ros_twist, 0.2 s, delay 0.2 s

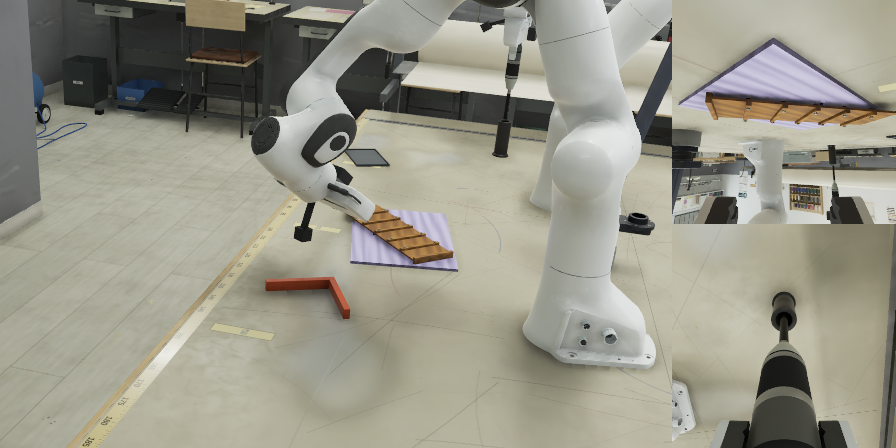R 226 -732 303, 0 0 -100, -17 -99 0, 37. L 498 211 123, -41 -65 -64, 84 -54 1, 50. Camera 202 1715 701, 19 -91 -37, -97 -23 7

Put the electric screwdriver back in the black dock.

right_twist: {linear: {x: -0.006, y: 0.000, z: -0.053}, angular: {x: 0.00, y: 0.00, z: 0.00}}
right_gripper: {position: 0.000}
left_twist: {linear: {x: 0.000, y: 0.000, z: 0.000}, angular: {x: 0.00, y: 0.00, z: 0.00}}
left_gripper: {position: 0.050}
